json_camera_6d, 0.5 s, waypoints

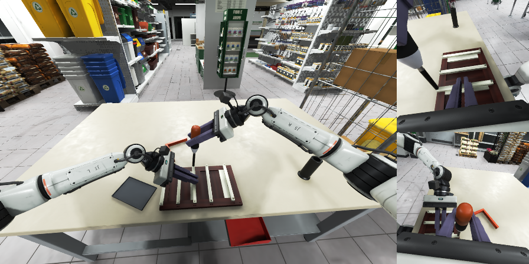R -29 28 516, -80 41 43, 10 -62 78, 36. L -16 197 552, 75 49 44, 6 61 -79, 8. Base. Head -4 38. Camera 532, 0 -79 -61
{"right": {"position": [-0.029, 0.028, 0.516], "rotation": [-0.586, -0.667, -0.460, 0.097, -0.622, 0.777], "gripper": 0.036}, "left": {"position": [-0.016, 0.197, 0.552], "rotation": [0.654, -0.621, -0.432, 0.064, 0.615, -0.786], "gripper": 0.008}, "base": [0.000, 0.000, 0.000], "head": [-0.068, 0.662]}

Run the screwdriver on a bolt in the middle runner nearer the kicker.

{"right": {"position": [-0.041, 0.026, 0.518], "rotation": [-0.642, -0.637, -0.427, 0.096, -0.619, 0.780], "gripper": 0.000}, "left": {"position": [-0.018, 0.205, 0.555], "rotation": [0.665, -0.616, -0.422, 0.063, 0.609, -0.790], "gripper": 0.009}, "base": [0.000, 0.000, 0.000], "head": [-0.069, 0.662]}
